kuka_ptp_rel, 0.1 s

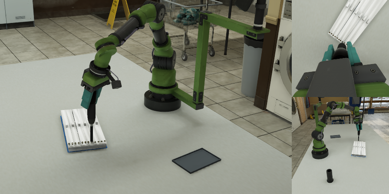R joints -43 34 -14 75 -36 86 70, 448 219 947, 17 -27 -95, -86 -50 -1, 37. Camera 950 1445 1538, -47 -79 -40, -87 50 3

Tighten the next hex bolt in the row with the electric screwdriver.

PTP_REL {A1 0.06, A2 0.12, A3 0.00, A4 -0.27, A5 -0.03, A6 0.17, A7 -0.14}
GRIP(0.0)
